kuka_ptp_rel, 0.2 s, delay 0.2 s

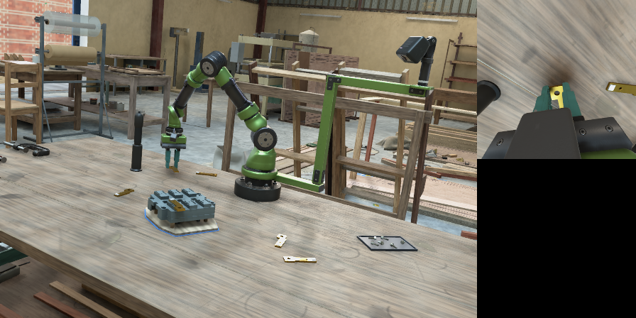R joints 51 37 -43 113 21 52 2, 28 -389 29, 0 0 -100, -76 65 0, 23. Camera 1481 820 532, -83 -51 -23, -54 83 10

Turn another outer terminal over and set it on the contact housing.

PTP_REL {A1 -0.33, A2 -0.72, A3 2.33, A4 -0.42, A5 -1.63, A6 -0.05, A7 -4.36}
GRIP(0.1)
